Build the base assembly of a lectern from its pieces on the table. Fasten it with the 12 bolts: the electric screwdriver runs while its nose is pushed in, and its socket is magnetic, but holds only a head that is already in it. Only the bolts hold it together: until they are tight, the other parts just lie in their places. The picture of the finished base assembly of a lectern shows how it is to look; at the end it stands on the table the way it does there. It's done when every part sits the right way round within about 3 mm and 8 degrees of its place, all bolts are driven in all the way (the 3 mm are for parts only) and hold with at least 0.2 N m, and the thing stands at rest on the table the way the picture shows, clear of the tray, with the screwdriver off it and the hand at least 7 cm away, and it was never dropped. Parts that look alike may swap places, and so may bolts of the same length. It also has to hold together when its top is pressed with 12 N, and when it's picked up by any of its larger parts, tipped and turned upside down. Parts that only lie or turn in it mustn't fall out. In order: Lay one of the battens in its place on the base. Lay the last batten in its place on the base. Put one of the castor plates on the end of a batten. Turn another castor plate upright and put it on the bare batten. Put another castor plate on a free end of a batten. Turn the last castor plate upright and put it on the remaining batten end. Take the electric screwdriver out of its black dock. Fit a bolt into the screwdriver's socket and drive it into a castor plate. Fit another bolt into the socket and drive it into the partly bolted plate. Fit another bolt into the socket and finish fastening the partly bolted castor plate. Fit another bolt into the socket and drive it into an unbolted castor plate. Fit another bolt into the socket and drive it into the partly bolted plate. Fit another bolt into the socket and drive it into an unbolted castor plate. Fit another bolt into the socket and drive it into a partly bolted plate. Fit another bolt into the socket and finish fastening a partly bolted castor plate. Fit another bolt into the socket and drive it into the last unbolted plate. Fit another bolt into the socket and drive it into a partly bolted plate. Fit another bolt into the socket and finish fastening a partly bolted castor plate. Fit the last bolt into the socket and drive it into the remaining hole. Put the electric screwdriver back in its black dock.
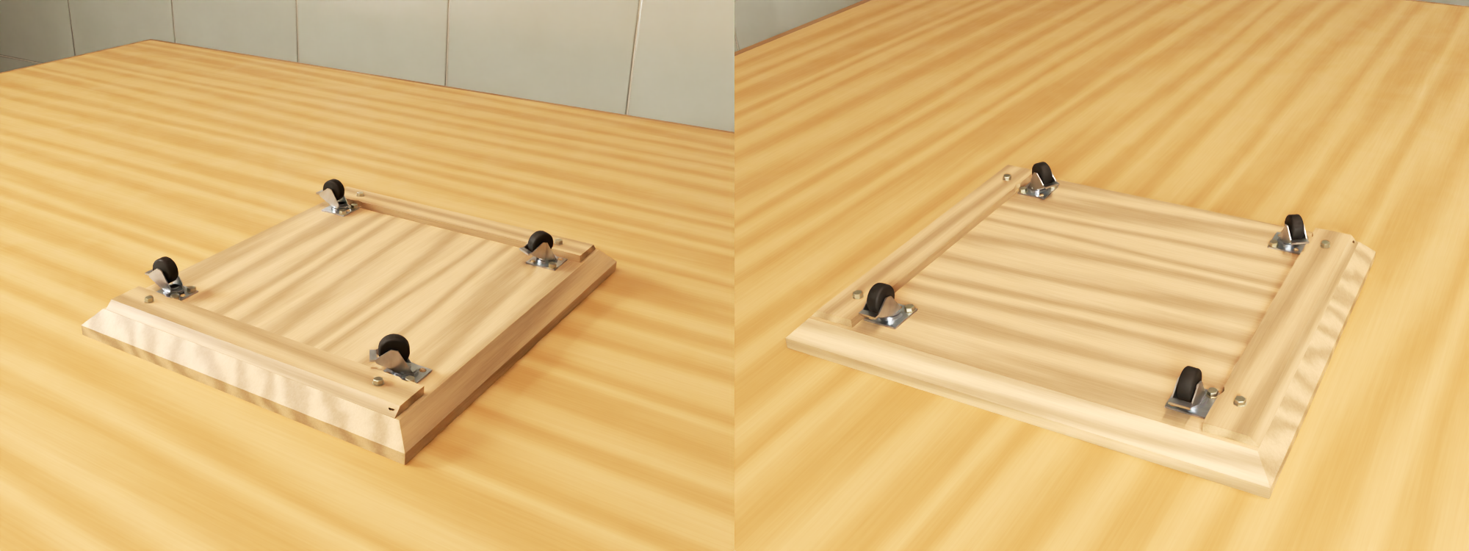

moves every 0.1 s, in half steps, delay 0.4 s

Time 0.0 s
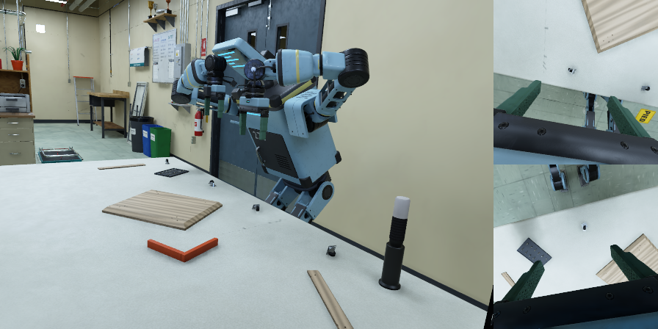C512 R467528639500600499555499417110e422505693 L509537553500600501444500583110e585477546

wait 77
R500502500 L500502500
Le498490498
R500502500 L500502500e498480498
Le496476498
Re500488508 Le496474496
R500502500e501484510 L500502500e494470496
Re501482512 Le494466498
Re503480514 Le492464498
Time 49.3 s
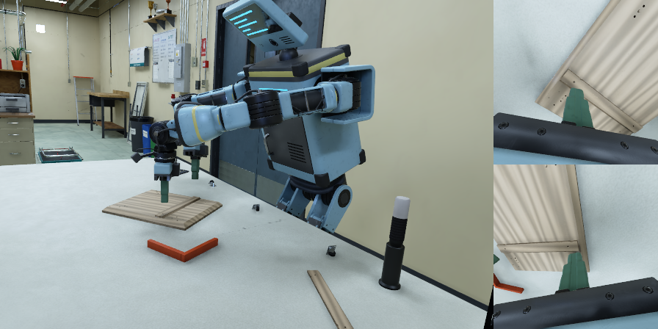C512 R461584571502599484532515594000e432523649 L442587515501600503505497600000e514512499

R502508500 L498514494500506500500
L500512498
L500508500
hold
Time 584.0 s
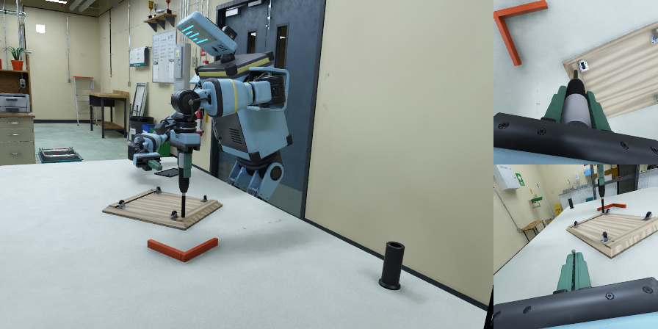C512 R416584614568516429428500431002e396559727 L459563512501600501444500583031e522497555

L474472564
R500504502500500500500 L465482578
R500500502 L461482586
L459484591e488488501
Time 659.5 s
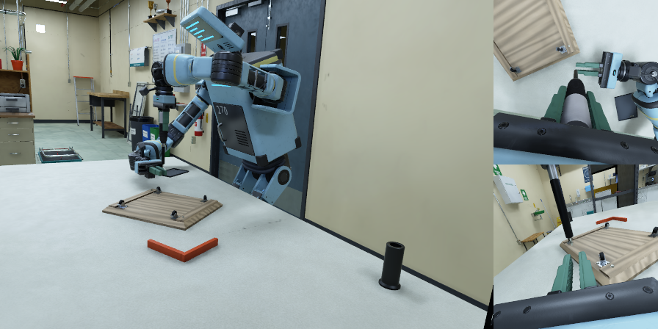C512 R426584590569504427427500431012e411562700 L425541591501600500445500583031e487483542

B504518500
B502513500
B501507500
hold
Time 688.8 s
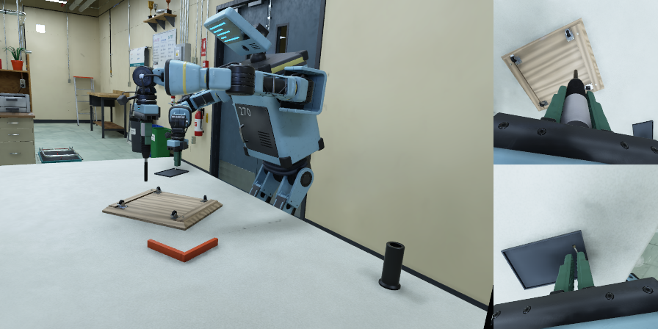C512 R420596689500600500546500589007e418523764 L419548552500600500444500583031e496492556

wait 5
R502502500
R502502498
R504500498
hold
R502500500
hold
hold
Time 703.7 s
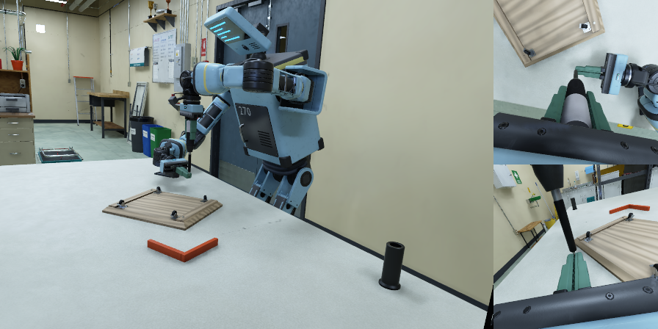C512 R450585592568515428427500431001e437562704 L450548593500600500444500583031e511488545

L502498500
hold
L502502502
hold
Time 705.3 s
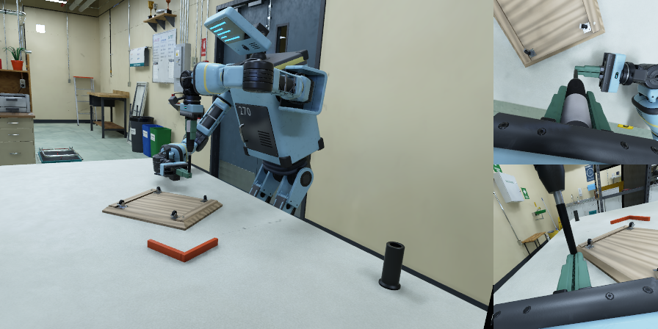C512 R451584592569504427427500431002e441564702 L450548593500600499444500583031e511488545

L500492500
L498486498
L496480498
L494476496
L494476496
L496484496
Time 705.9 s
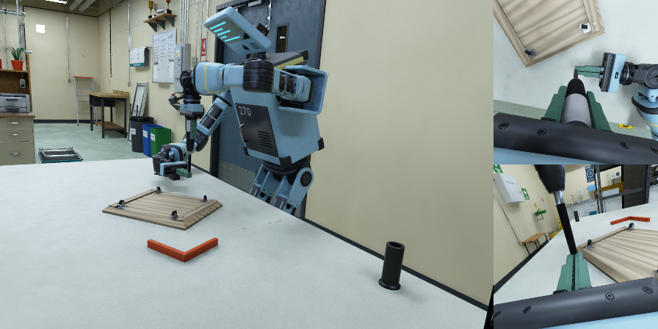C512 R451583591569503427427499431002e441564701 L450547593500600500444500583031e511488545

L496490496
hold
hold
hold
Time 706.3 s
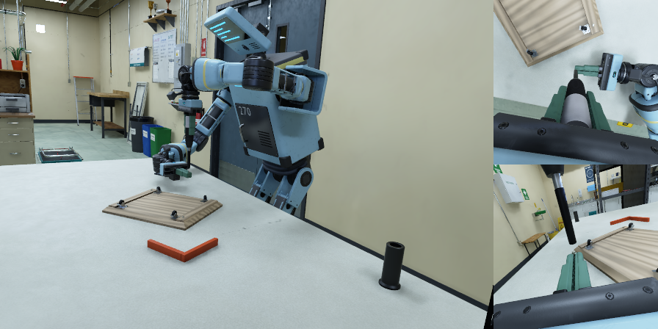C512 R450584592568504427427500431002e441564701 L449543592501600500444500583031e510486546

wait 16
L502502504
L506506508
L506510506
L504512504e502500498
L504512502
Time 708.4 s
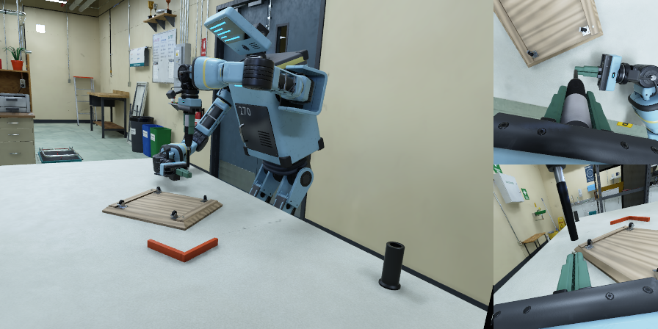C512 R450584592569504427427500431002e441564702 L449542592501600500444500583031e510486546

L502508502
L498506500
L496506498
L500502498
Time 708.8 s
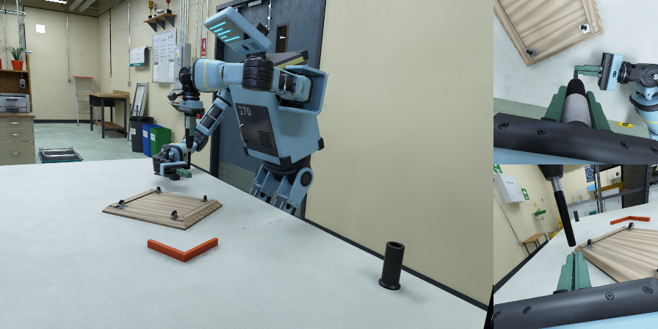C512 R451584592569504427427500431002e441564702 L450545593501600500444500583031e510487545

L506500500
L506500504
L500500506
L494502504
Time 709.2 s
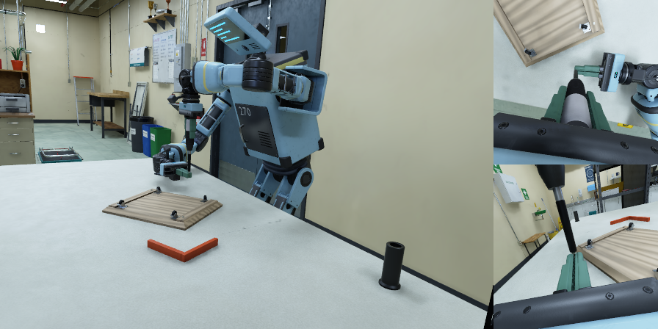C512 R450584592569504427427500431002e441564702 L449547593501600500444500583031e510487545

L494502498
R500498500 L498502494
L504502496
hold
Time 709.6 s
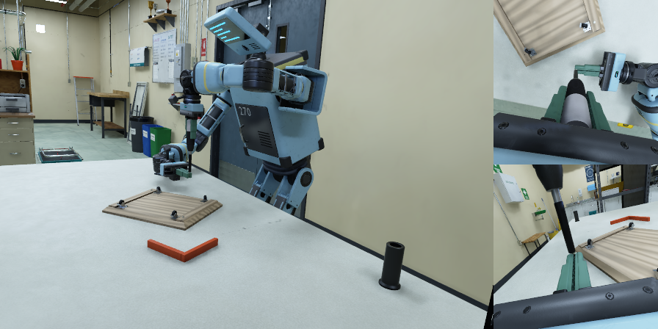C512 R451584592569504427427500431002e441564702 L450547593501600500444500583031e510488546

L502504502
L500510502
L500514500
L500512498
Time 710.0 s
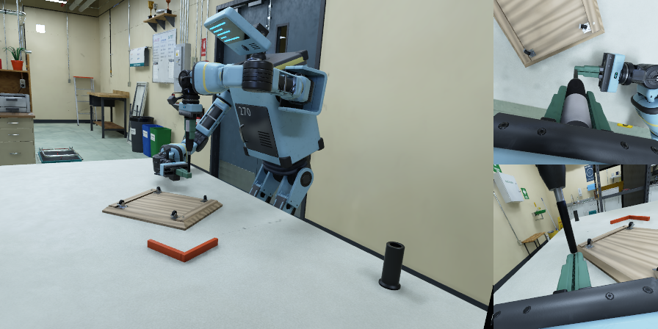C512 R451584592569504427427500431002e441564702 L450547593500600500444500583031e511488545

hold
hold
hold
L500502502
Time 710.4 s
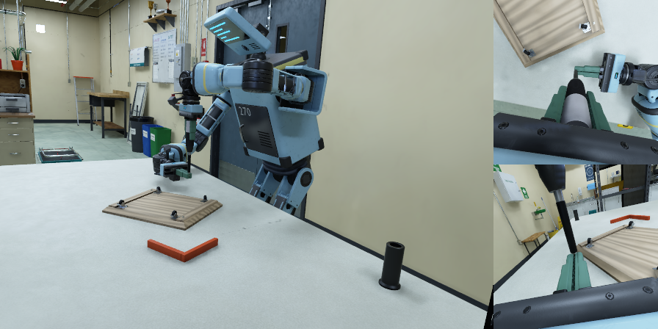C512 R450584592568505427427500432001e440564702 L450548593501600500444500583031e510489545

L500498502
L500498502
hold
hold
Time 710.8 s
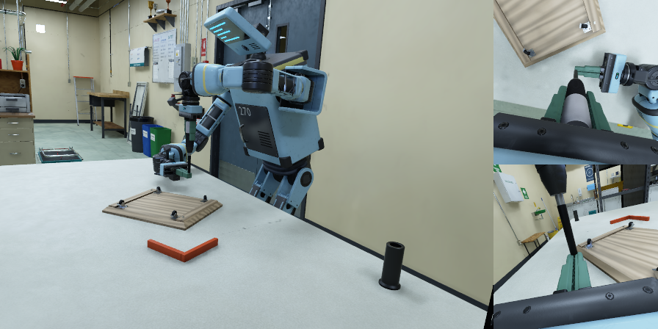C512 R450584592568504427427500432001e440564702 L450548593501600500444500583031e510489545

hold
hold
hold
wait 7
R500498500500500500514
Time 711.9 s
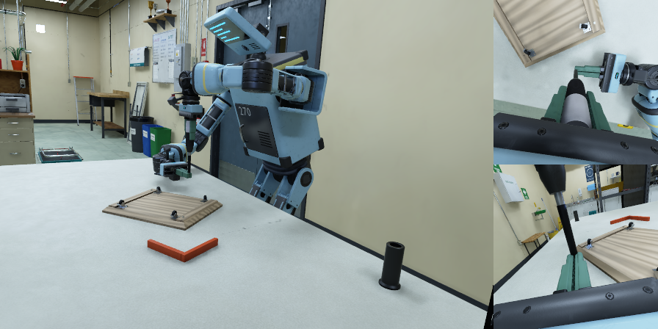C512 R450584592568504427427500431002e440564702 L450548593501600500444501583031e510488546

R500498500500500500510
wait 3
L500492500
L500484500
L500474500
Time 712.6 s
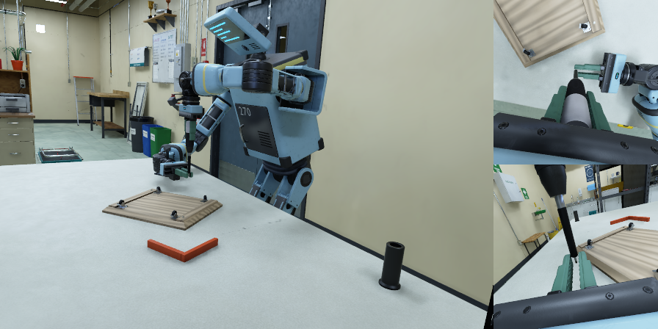C512 R450584592568504427427500431012e440564702 L450548593501600500444500583031e510488545

L500468502
L500470502
L500478500
L500488500
hold
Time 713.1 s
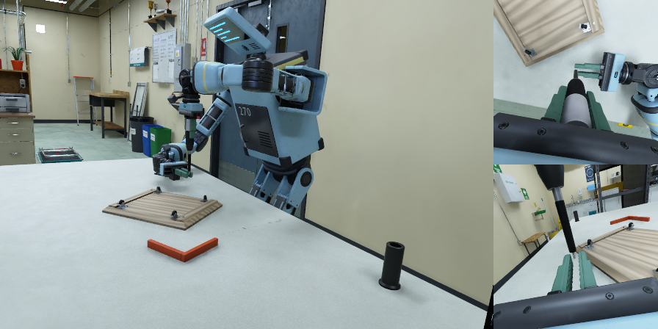C512 R450584592568504427427500431012e440564702 L450545593501600500444500583031e510486546

L500498500
hold
hold
hold
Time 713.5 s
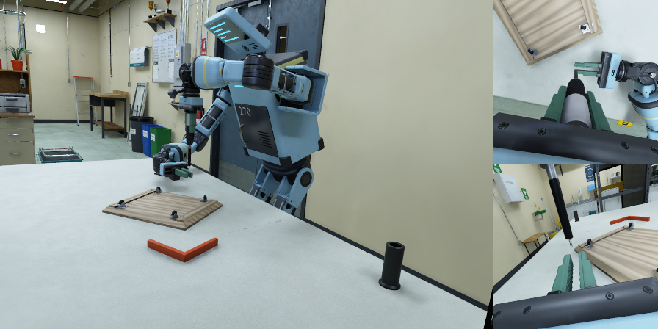C512 R450584592568504427427500431012e440564702 L450541593501600500444500583031e510485546

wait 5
L504500494
L511502485e515496491
L522506469
L533508452
L544512435
L553514423
L557516416e586508467
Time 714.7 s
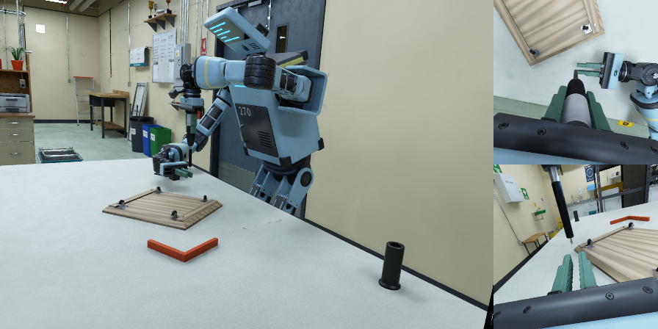C512 R450584592568504427427500431012e440564702 L452542590501600500444500583031e514485544

L555516419
L552518425
L550522431
L541522443
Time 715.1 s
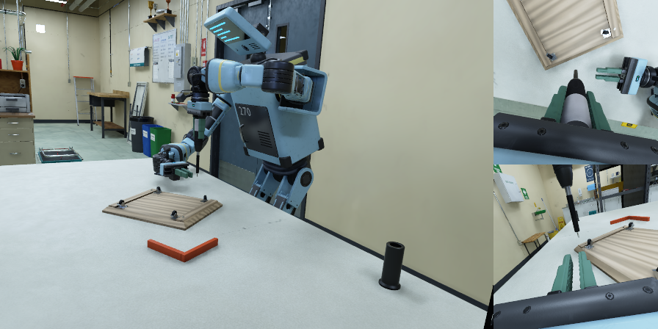C512 R450584592568504427427500431012e440564702 L463545574500600500444500583031e531488536

L528520460
L515518479
L506514492
L502506498
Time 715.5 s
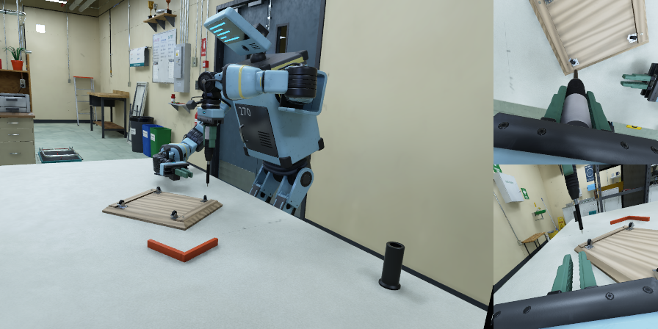C512 R450584592568504427427500431012e440564702 L474550559500600501444500583031e546491533

hold
L500498500
hold
hold
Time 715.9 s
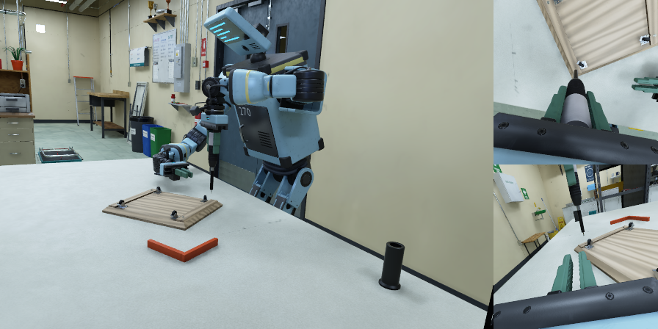C512 R450584592568504427427500431012e440564702 L476553556501600500444500583031e549493532

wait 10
L500502500
L500508500
L502516500e500500500
L502522500
L500522500
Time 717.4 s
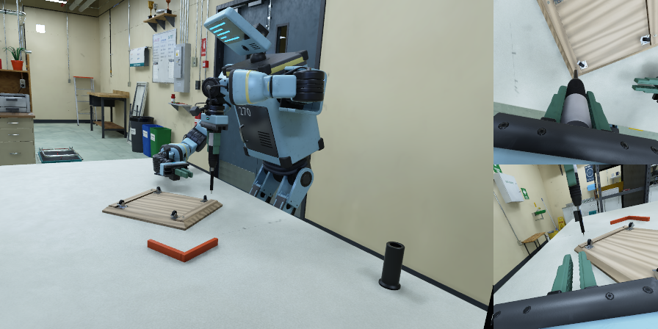C512 R450584592568504427427500431012e440564702 L476553556501600500444500583031e549493532

L500520500
L498514500
L498510500
L500506500
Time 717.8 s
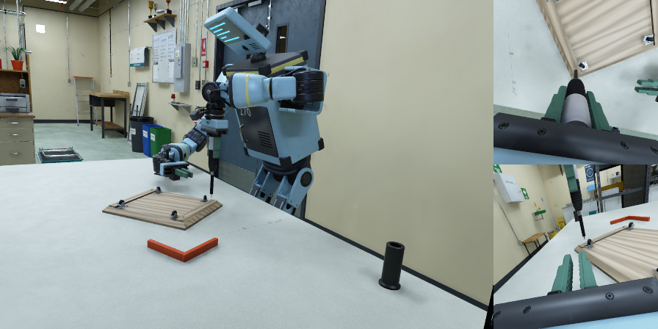C512 R450584592568504427427500431012e440564702 L476558556501600500444500583031e549494532

L500502500
L500500500
hold
hold
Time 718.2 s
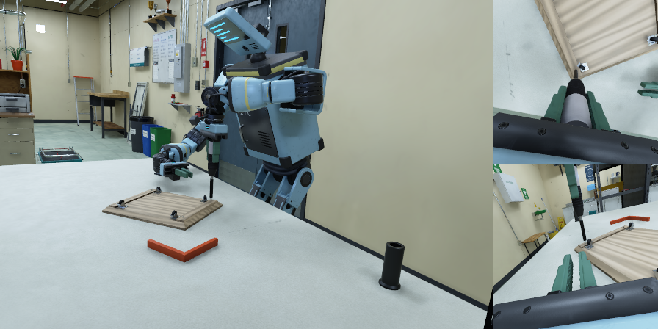C512 R450584592568504427427500431012e440564702 L476561556501600500444500583031e549495532

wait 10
L500504500
L500508500
L502512500
L502512500
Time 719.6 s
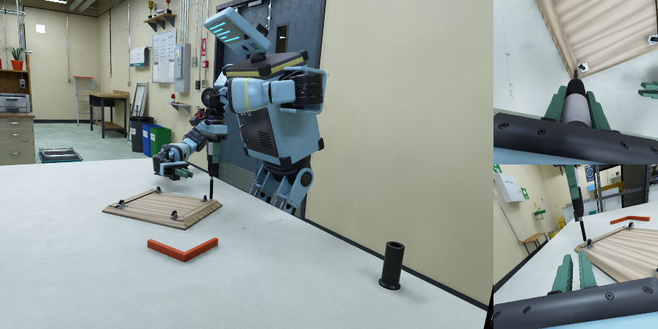C512 R450584592568504427427500431012e440564702 L476561556501600500444500583031e549496532

L500516500
L500518500
L500516500
L502518500
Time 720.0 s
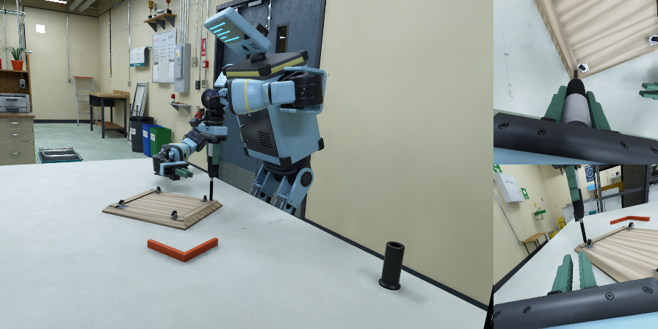C512 R450584592568504427427500431012e440564702 L476563556500600500444500583031e549496532

hold
hold
L502520498
hold
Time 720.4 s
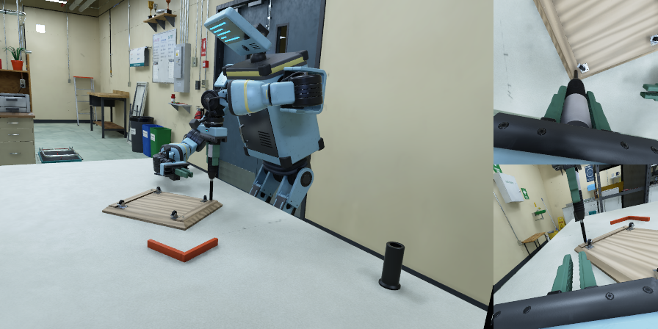C512 R451584592568504427427500431012e440564702 L476563556501600500444500583031e548497533

hold
hold
L502520500
hold
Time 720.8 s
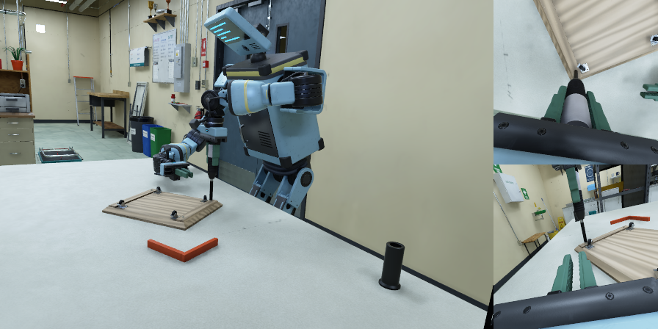C512 R451584592568504427427500431012e440564702 L476563556501600500444500583031e548497533

hold
hold
L504520500
hold
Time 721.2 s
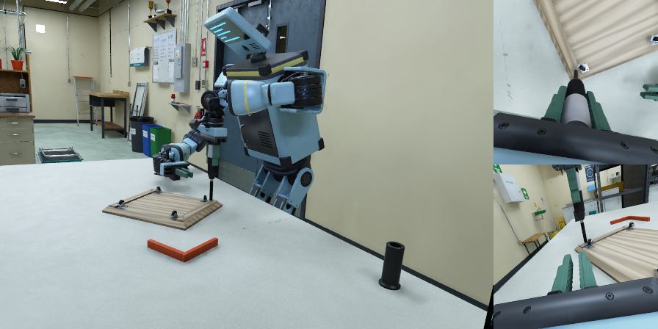C512 R451584592568504427427500431012e440564702 L476564556501600500444500583031e548497533

hold
L502520500
hold
hold
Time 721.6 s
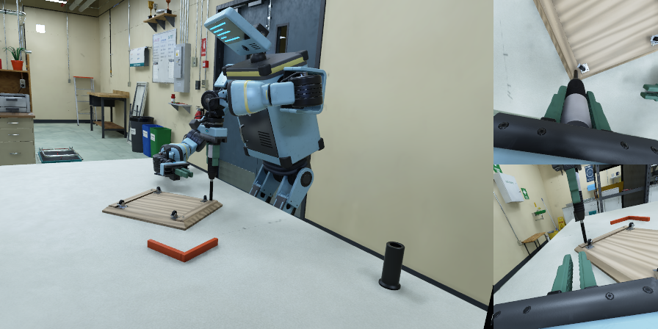C512 R451584592568504427427500431012e440564702 L476564556501600500444500583031e548497532

L502520500
hold
hold
L502520500
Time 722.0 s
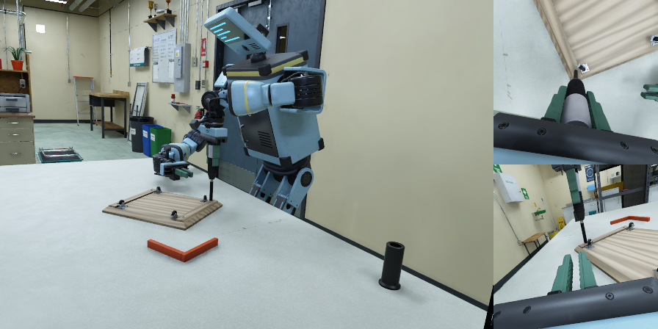C512 R451584592568504427427500431012e440564702 L476564556501600500444500583031e548497533

hold
hold
hold
L502520498
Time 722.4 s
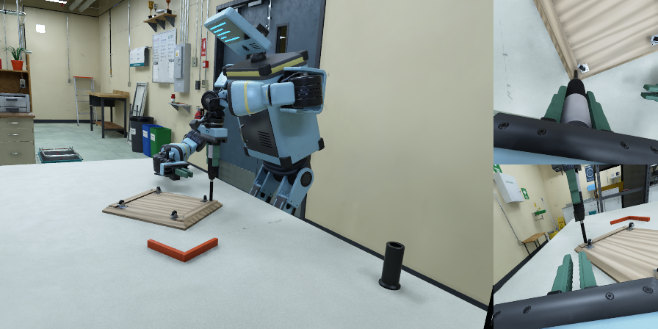C512 R451584592568504427427500431012e440564702 L476564556501600500444500583031e548497533

hold
hold
L502520500
hold
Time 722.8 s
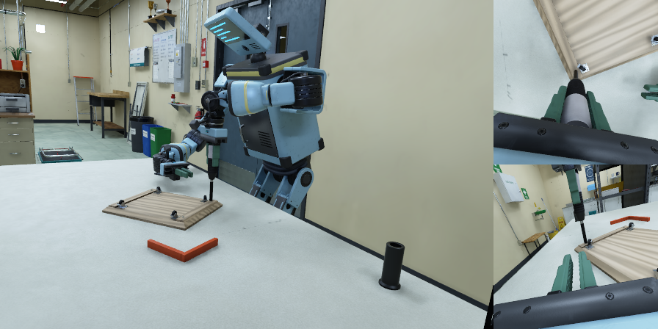C512 R451584592568504427427500431012e440564702 L476564556501600500444500583031e548497533

hold
hold
hold
hold
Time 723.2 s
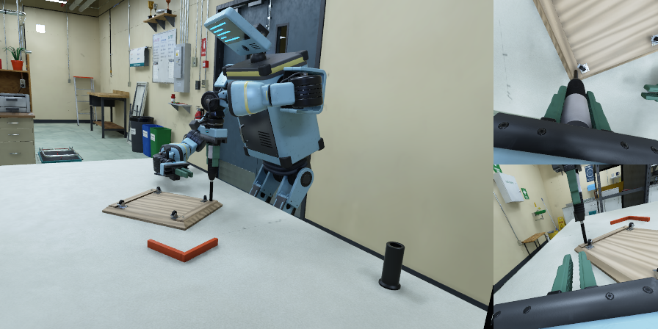C512 R451584592568504427427499431012e440564702 L476564556501600500444500583031e548497533

hold
hold
hold
hold
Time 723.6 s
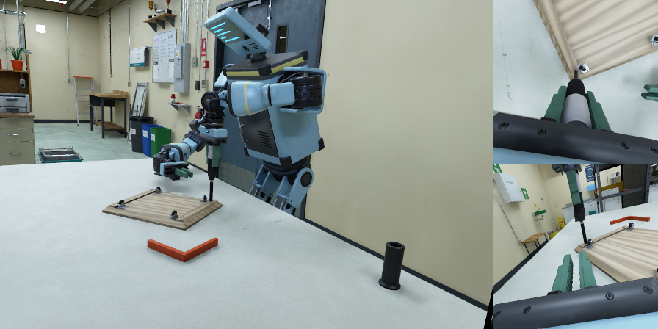C512 R451584592568504427427500431012e440564702 L476564556501600500444500583031e548497533

hold
hold
hold
hold
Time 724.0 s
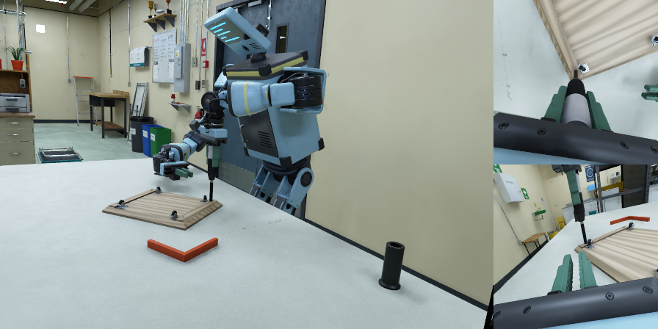C512 R451584592568504427427499431012e440564702 L476564556501600500444500583031e548497533

hold
hold
hold
hold
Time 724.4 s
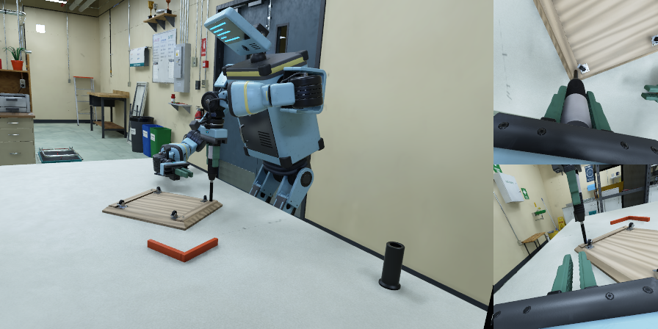C512 R451584592568504427427499431012e440564702 L476565556501600500444500583031e548497533

hold
hold
hold
hold
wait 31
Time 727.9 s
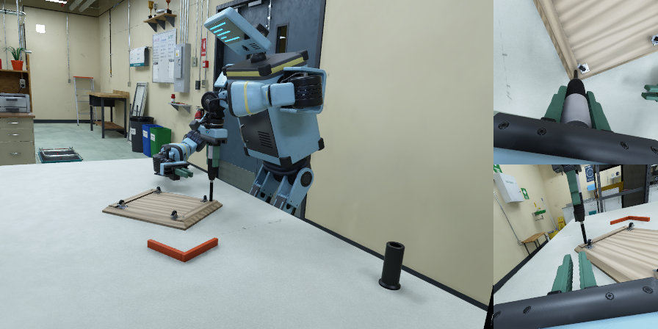C512 R451584592568504427427499431012e440564702 L476565556501600500444500583031e548497533

hold
hold
hold
hold
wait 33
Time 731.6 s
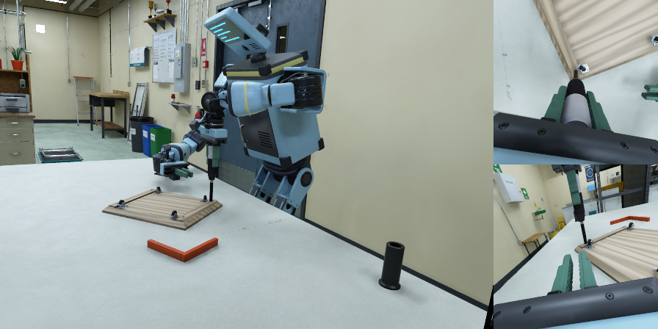C512 R451584592568504427427499431012e440564702 L476565556501600500444500583031e548497533

hold
hold
hold
hold
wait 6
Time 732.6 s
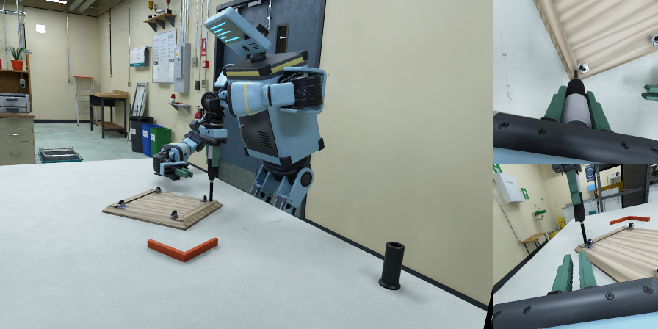C512 R451584592568504427427499431012e440564702 L476565556501600500444500583031e548497533

R496500502502500500540 L502512500
R491496513504502504540 L502502500
R480490527510506507540 L502482500
R469486546517512513540 L502456500e504478500
R460480563521516517540 L502432502
R455476577525518519540 L500424502
R449472583527520520534 L500426502
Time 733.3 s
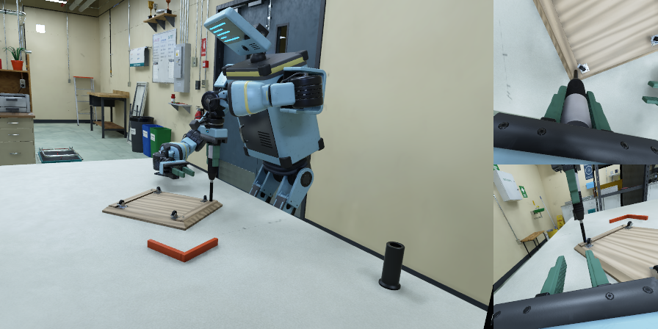C512 R448583595567509426426500433047e438564707 L476563556500600500444500583031e549497532

R447472583529520520500 L498426500
R445470583531520518500 L500434500
R445468583533520516500 L500452500e500476502
R447468585533520514500e468418570 L500472500
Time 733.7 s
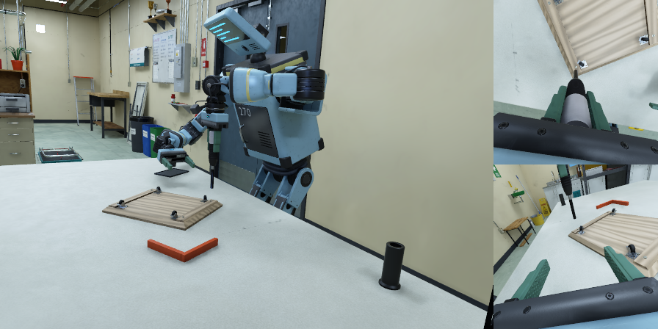C512 R438577610553532421417500444105e427556729 L476548556500600500444500583031e550491533

R445470587533520514500 L500488500
R443470590535520514500
R443470592535520512500
R441466590535520510500
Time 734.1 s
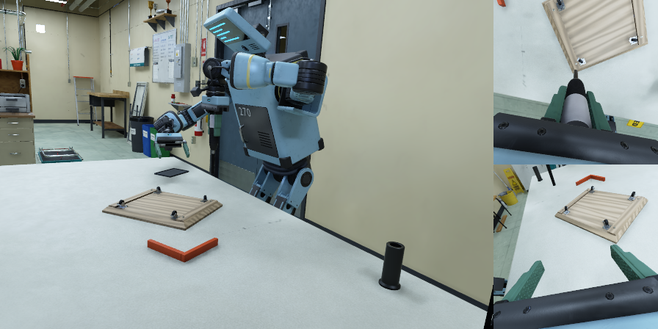C512 R426570629535556425409500458110e418539746 L476537556501600500444500583031e550486533

R443466590537520508500
R445466589537520508500
R447464589536520506500
R447464591538520504500
